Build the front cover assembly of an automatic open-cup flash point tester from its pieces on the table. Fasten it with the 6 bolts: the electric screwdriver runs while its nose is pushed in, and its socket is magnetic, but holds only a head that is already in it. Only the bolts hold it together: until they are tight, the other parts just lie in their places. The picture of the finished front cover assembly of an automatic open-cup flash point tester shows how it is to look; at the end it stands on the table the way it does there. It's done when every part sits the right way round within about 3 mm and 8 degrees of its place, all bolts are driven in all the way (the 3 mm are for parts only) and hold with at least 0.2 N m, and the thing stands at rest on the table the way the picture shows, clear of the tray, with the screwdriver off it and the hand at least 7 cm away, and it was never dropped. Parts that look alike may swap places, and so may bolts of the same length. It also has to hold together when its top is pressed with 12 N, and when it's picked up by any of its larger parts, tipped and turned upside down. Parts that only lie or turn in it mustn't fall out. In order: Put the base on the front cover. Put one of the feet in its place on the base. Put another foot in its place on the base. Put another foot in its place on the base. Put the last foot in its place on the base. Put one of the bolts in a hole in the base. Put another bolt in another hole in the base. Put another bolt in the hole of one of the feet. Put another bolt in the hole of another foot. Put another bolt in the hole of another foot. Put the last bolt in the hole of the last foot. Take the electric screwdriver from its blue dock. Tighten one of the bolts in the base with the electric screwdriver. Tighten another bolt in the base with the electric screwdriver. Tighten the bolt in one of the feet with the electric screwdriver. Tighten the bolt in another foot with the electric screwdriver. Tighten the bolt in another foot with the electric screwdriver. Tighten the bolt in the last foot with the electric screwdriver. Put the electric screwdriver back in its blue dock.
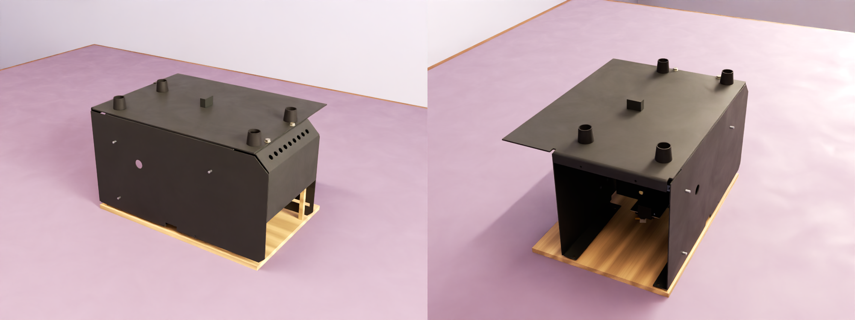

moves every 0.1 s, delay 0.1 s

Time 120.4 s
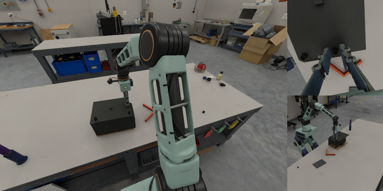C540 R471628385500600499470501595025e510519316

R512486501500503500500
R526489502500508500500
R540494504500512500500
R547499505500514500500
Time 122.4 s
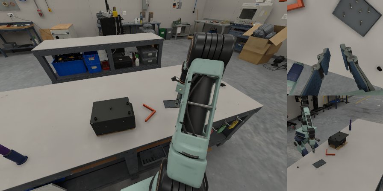C540 R567640392499600499562502578029e540525321

R550514505501515499500
R549511505500515500500
R551510505500515500500
R552510505501515499500
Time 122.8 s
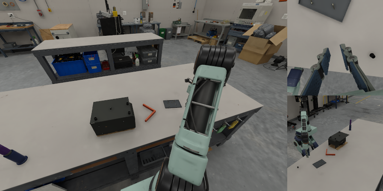C540 R592647394498600499580502560029e553536328

R550510504501514499500
R548510503501514499500
R545512503500514499500
R541512504500513499500
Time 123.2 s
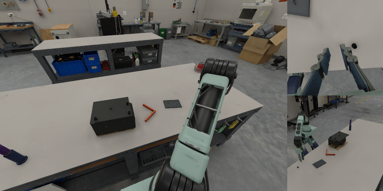C540 R611651395499600499590501544029e561545331

R534512504501510500500
R527512502501508500500
R516512501
R506511502500502499500
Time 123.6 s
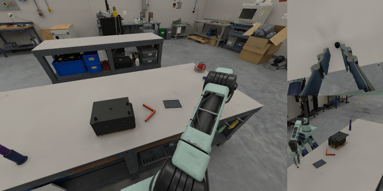C540 R624656396498600500595502530029e570558333

R502507501
hold
hold
hold
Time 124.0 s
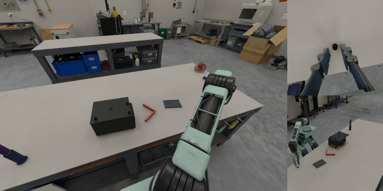C540 R625658397499600500596501529029e571561334

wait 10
R500501500
R499505500
R499510500500500500503
R499515500500500500503
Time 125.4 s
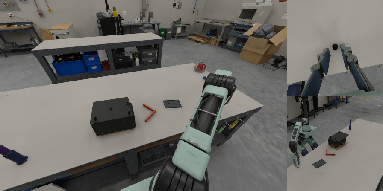C540 R625659397499600500596501529029e571561334

R500516500500500500493
R500513500
R500509500
hold
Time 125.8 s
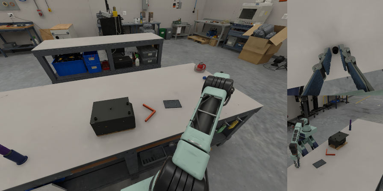C540 R625666397499600499596501529024e571565335

hold
hold
hold
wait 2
R500500500500500500476
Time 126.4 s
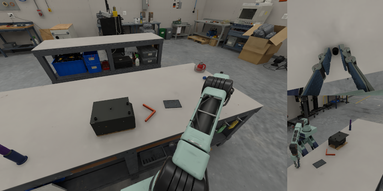C540 R625666397499600500596501529024e571565335

hold
hold
hold
hold
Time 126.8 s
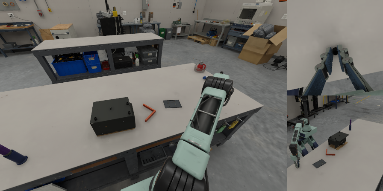C540 R625666397499600500596501529014e571565335

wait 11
R500498500
R500492499
R496486498500498500500
R482482496500493500500
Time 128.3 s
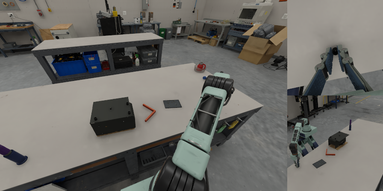C540 R625664396499600500595501530014e571564334

R466481495500488500500
R455484493500485500500
R451488492499482500500
R449490493499481500500
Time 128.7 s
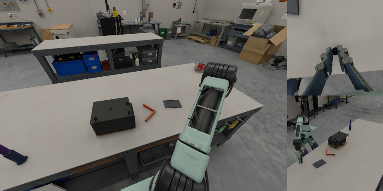C540 R610657394500600501588500547014e564549332

R448489494499480501500
R448488493499480501500
R450489493500481501500
R449489492500481501500
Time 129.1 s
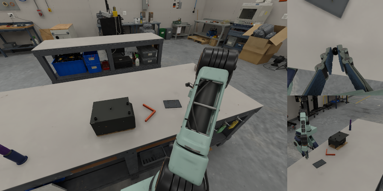C540 R584652391500600500568500574014e551533326

R448487492499481500500
R447486493499481500500
R447486493499481501500
R448485493499481501500
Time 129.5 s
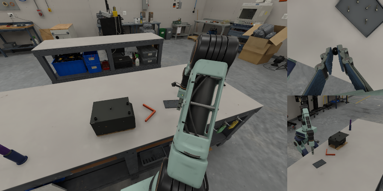C540 R561646388500600500544500590014e541524320

R449483493500481500500
R450483493500482500500
R450482493499482501500
R450482495499482501500
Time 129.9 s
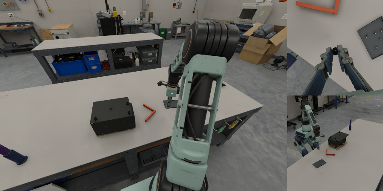C540 R542639386500600500520500598014e535519315

R450482495500482500500
R449481494500481500500
R449481493499481501500
R449481494499482501500
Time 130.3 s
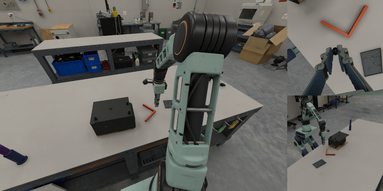C540 R517630383500600499489501599014e526514309

R449482494500482500500
R450481494500482500500
R452482495500482501500
R450486494500481501500
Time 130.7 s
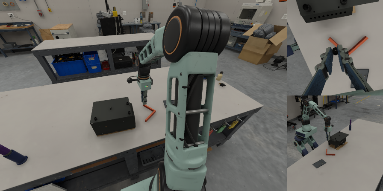C540 R498623382501600500465501594014e522513307

R449490493500481500500
R447493492500480500500
R446495492500480501500
R447496493500481501500
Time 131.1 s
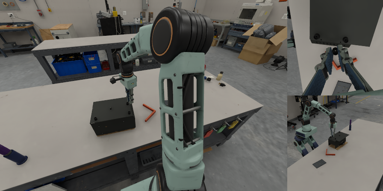C540 R475619379501600500439501579014e516514308

R448497494500481500500
R446499493500480500500
R445501494500480501500
R445501495500480501500
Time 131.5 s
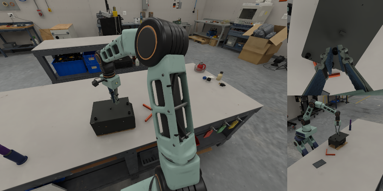C540 R452618376501600500419501558014e508518313

R446500495500481500500
R449500494500482500500
R455502493500484501500
R465506494501487501500
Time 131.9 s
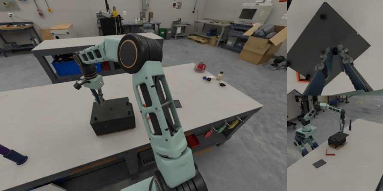C540 R427618374501600499405502530014e494528322

R475511496501491501500
R486513497500495501500
R496512499
R501507499
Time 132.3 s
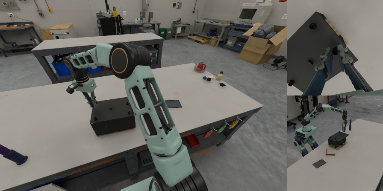C540 R420623372501600500402501522014e490532324

hold
R500500500
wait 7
R501501501
R502505503
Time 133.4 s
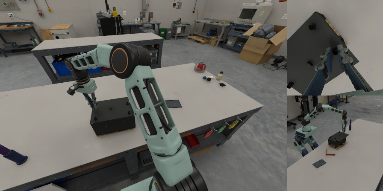C540 R420624372501600500402501522014e490532324

R504509504
R503511503
R501509501
hold
